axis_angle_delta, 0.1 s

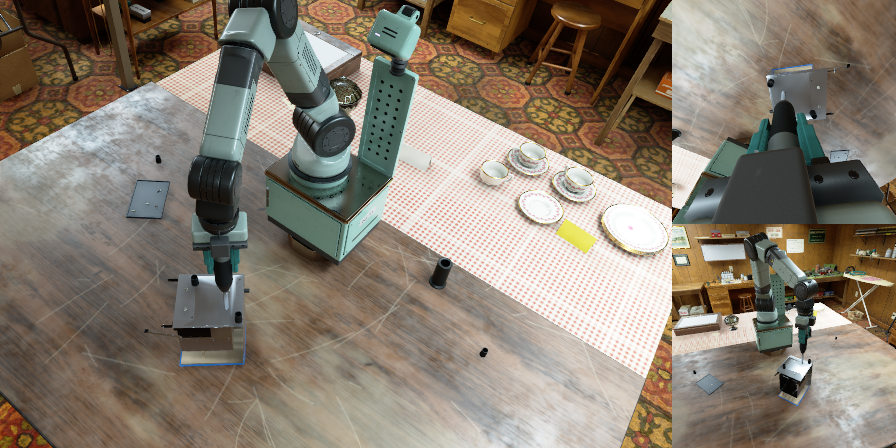R 427 57 341, 0 0 -100, 70 -71 0, 35. Camera 862 542 1198, -58 -33 -75, -59 80 10

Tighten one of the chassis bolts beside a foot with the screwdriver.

position: 0.0 0.0 -0.1; gripper: 0.0
